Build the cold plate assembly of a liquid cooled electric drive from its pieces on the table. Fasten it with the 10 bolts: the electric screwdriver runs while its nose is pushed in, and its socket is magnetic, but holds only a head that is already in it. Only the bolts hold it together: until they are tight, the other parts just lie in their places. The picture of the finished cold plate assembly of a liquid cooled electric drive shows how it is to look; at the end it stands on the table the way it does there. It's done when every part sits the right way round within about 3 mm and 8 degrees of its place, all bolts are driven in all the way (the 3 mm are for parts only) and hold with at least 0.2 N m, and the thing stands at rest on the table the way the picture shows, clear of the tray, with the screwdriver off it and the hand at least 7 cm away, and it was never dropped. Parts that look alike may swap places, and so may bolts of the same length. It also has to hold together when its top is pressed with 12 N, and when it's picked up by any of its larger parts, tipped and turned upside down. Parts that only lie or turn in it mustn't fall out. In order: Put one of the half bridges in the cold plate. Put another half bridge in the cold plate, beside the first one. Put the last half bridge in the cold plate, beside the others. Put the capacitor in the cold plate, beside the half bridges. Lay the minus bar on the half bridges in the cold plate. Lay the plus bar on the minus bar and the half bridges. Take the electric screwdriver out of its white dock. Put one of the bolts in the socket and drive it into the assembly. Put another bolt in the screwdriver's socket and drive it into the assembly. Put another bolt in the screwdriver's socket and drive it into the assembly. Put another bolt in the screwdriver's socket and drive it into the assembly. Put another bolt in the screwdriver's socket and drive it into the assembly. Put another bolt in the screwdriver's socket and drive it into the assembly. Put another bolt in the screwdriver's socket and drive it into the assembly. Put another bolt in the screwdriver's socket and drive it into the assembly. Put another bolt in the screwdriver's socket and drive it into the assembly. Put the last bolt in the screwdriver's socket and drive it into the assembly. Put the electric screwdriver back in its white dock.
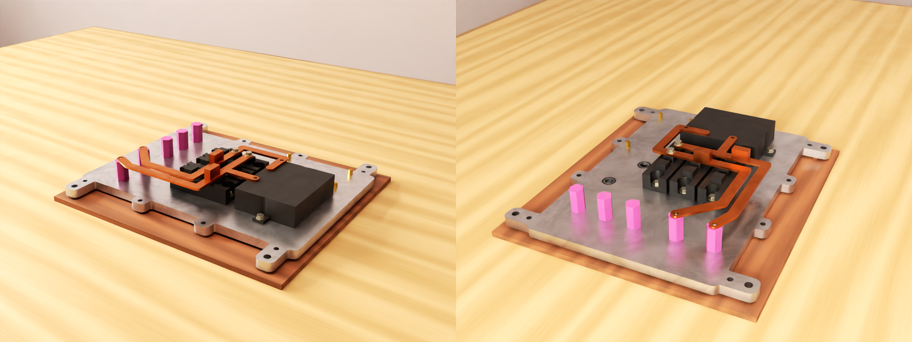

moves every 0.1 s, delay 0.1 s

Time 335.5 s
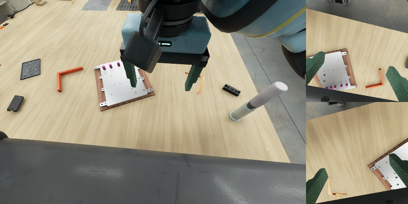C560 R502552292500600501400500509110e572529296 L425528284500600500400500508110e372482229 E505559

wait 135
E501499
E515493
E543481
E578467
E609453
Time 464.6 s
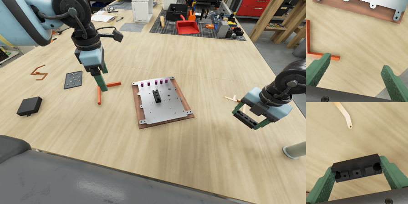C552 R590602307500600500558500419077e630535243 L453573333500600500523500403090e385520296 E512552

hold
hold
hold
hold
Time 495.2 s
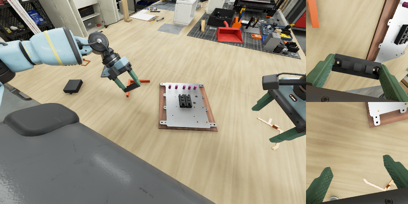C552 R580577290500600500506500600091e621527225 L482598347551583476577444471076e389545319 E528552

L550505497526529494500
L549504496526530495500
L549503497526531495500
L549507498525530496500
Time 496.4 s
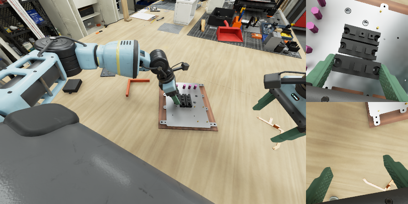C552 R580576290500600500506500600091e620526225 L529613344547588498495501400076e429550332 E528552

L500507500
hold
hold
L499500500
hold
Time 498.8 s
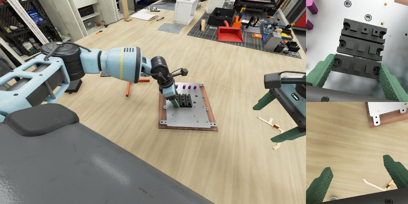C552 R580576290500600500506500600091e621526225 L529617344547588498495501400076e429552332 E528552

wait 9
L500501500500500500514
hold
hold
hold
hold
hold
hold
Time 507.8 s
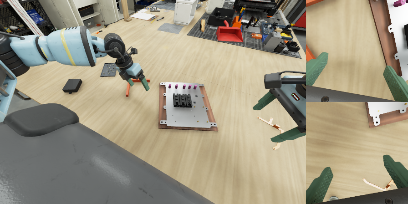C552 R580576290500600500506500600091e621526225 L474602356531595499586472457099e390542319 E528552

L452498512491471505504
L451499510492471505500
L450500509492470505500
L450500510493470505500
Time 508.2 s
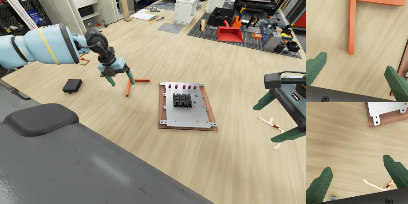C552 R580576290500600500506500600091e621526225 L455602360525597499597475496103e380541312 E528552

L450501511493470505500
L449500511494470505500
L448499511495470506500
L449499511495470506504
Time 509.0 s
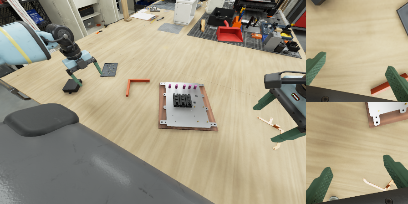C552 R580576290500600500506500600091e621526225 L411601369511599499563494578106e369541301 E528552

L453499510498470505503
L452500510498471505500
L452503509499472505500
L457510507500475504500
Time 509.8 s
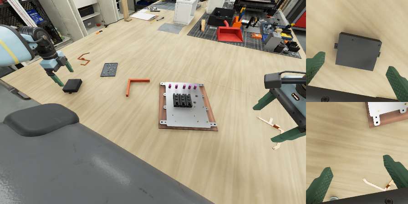C552 R580576290500600500506500600091e621526225 L378609376500600500497500600109e369543300 E528552

hold
hold
hold
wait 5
L500503499
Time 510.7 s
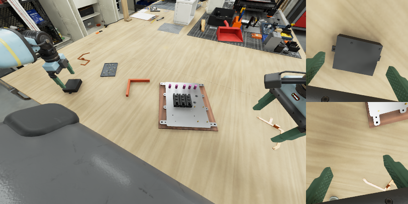C552 R580576290500600500506500600091e621526225 L378610376500600500497500600109e369543300 E528552

L501510499
L501517500
L501520500
L500520500
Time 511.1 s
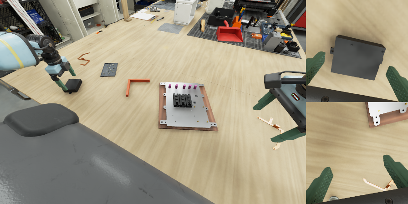C552 R580576290500600500506500600091e621526225 L378616376500600500497500600109e370544301 E528552

L500514500
L500508500
L500505500
L500505501
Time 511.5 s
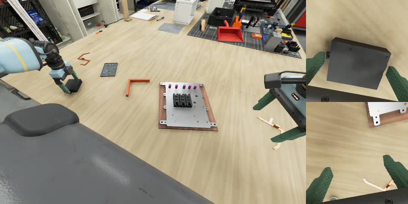C552 R580576290500600500506500600091e621526225 L378620376500600500497500600109e371545302 E528552

hold
hold
L501499500500500500471
hold
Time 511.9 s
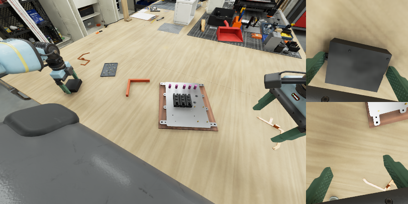C552 R580576290500600500506500600091e621526225 L378621376500600500497500600107e371545302 E528552

L500500500
hold
hold
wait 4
L500496500
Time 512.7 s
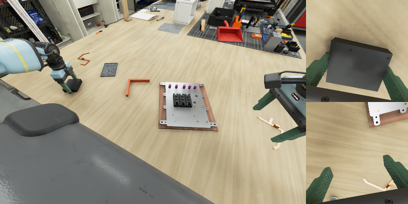C552 R580576290500600500506500600091e620526225 L378621376500600500497500600090e371545302 E528552

L500490500
L501485500
L500484499
L500489499
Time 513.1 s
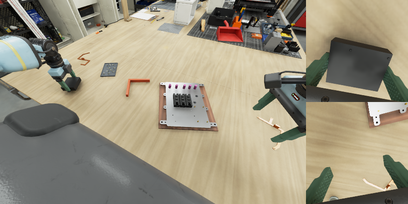C552 R580576290500600500506500600091e621526225 L378616376500600500497500600090e370544301 E528552

hold
hold
hold
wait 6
L499495500
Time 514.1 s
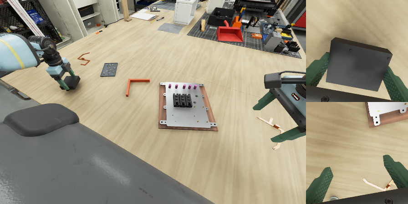C552 R580576290500600500506500600091e621526225 L378615376500600500497500600090e370544301 E528552

L499487499
L505480497500502500500
L518476493500506500500
L532478490500509500500
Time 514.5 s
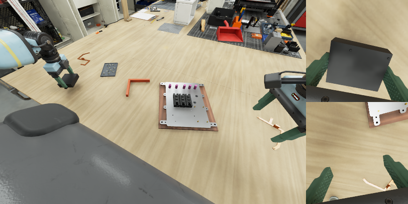C552 R580576290500600500506500600091e621526225 L383606374500600500503500600090e368542299 E528552

L543486487500512500500
L548493485500514500500
L549497484500515500500
L549498483500515500500
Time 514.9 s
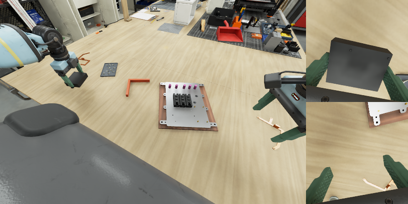C552 R580576290500600500506500600091e621526225 L404604367499600501523500597090e368542298 E528552

L549498483499515499500
L549498483499515499500
L550498483500515500500e511498514
L551499484500515500500
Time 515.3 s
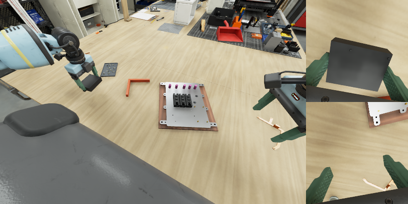C552 R580576290500600500506500600091e621526225 L422604361499600500542500591090e371543303 E528552

L552499485500515500500
L551500483499515500500
L550498483500515500500e521499521
L549498482500515499500
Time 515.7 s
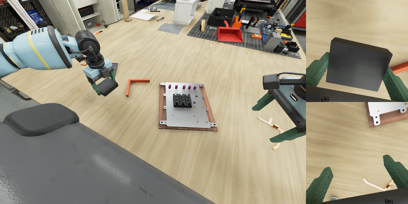C552 R580576290500600500506500600091e620526225 L447602352499600501564500577090e380542311 E528552

L549497482500515499500
L549498483499515500500
L548500484500515500500
L548500485500515500500
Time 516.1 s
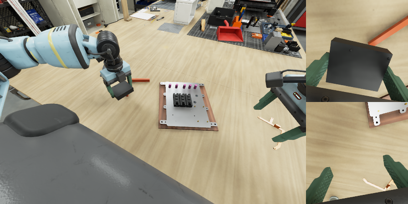C552 R580575290500600500506500600091e620526225 L468602345499600500579500561090e393542321 E528552

L548499485500515500500
L548499484500515500500e540498517
L549499483500515499500
L549499483500515499500
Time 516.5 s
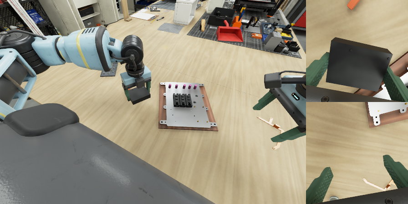C552 R580576290501600500506500600091e621526225 L486603339499600501590500544090e410544329 E528552

L548500482500515500500
L548498483500514500500
L549499482500515500500e548498506
L549500482500515500500
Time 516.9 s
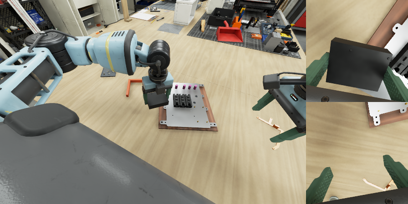C552 R580576290500600500506500600091e621526225 L507602331499600500597501523090e431544332 E528552

L549500482500515500500
L547501483500514499500
L543507484500512499500
L535513488500510499500
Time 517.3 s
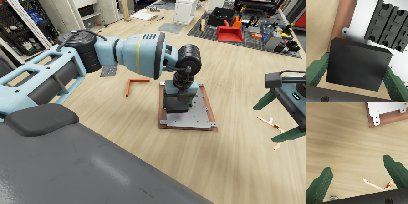C552 R580576290500600500506500600091e620526225 L529604323499600500600501500090e451545331 E528552

L524521492500507500500
L514525496500504500500
L505522499
L500515501
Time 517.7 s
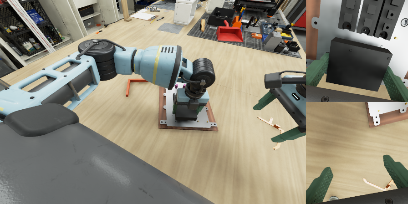C552 R580576290500600500506500600091e620526225 L535614322499600500600501495090e459550329 E528552

L499507500
hold
hold
hold
hold
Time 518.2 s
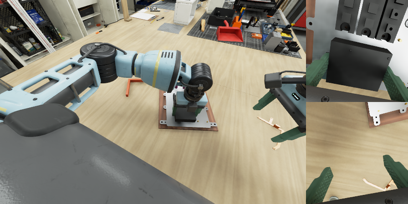C552 R580576290500600500506500600091e620526225 L534615322499600500600501495090e458551329 E528552

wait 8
L500500501
L500501501
L500502501
L500502501
L500502500
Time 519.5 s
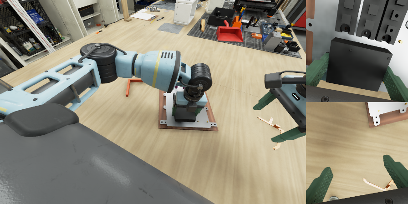C552 R580576290500600500506500600091e620526225 L534616322499600500600501495090e458551328 E528552

L500502500
hold
L500500500
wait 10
L500501500500500500514
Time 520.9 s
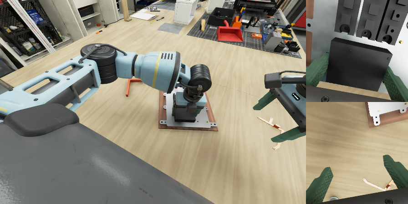C552 R580576290500600500506500600091e621526225 L534616322499600500600501495090e458552328 E528552

hold
hold
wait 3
L500497500
L500490500
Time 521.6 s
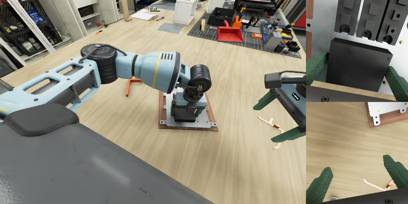C552 R580576290500600500506500600091e621526225 L534616322499600500600501495104e458552328 E528552

L500482500e499487501
L500473500
L499469500
L499475500
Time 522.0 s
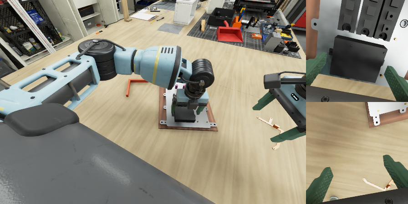C552 R580577290500600500506500600091e621527225 L535608322500600500600500495104e458546329 E528552

L500482500
hold
L500498500
hold
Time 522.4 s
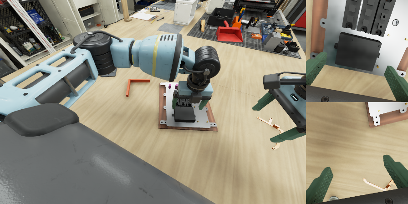C552 R580576290500600500506500600091e621527225 L534602322499600500600501495104e458544329 E528552

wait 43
B500501500
B502504500
B505509500
B508514500
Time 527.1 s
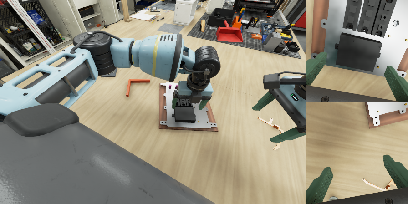C552 R580576290500600500506500600091e621527225 L534602322499600500600501495104e458544329 E528552

B510519500
B512523500
B514526500
B515530500
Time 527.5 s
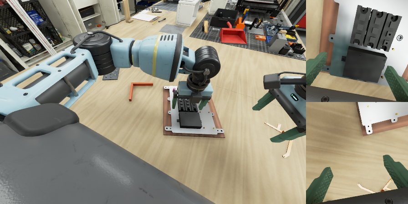C552 R580576290500600500506500600091e622527224 L534602322499600500600501495104e459544328 E528552

B517533500
B518535500
B519536499
B520537499
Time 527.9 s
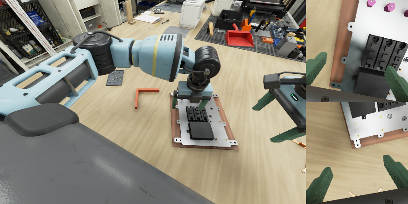C552 R580576290500600500506500600091e621527225 L534602322500600500600501495104e458544329 E528552

B520537500
B519536500
B518535500
B518534500
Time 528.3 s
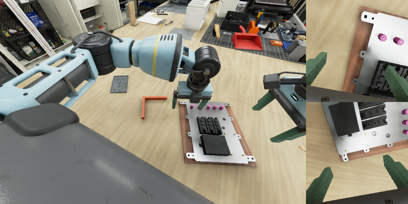C552 R580576290500600500506500600091e622527223 L534602322500600500600501495104e459544328 E528552

B516531500
B515528500
B513524500
B511520500
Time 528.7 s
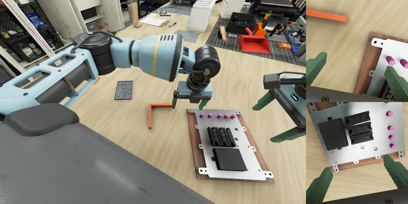C552 R580576290500600500506500600091e621526225 L534602322500600500600500495104e458544329 E528552

B508516500
B505511500
B503506500
hold
